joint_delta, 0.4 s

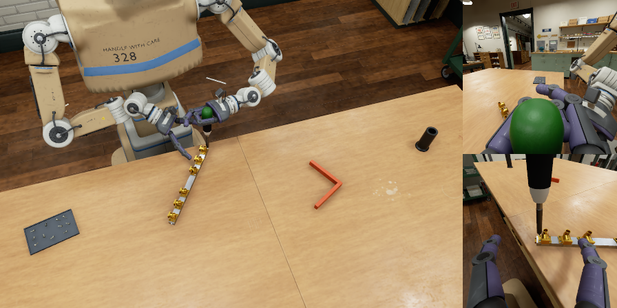R joints 36 17 -94 117 31 -54 116, 330 79 51, 59 66 -47, 75 -66 0, 126, tips 0 -75 146, 0 74 146. L joints 21 37 -29 112 -41 19 134, 367 44 190, 17 -98 3, -99 -17 2, 0, tips 0 2 140, 0 19 73. Torso joints 426. Base. Camera 1150 -151 1131, -54 24 -81, 40 92 1

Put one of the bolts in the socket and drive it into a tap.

R500500500500499500501500i500500500 L501500497498499498497500t500494498i500470448 B500500500
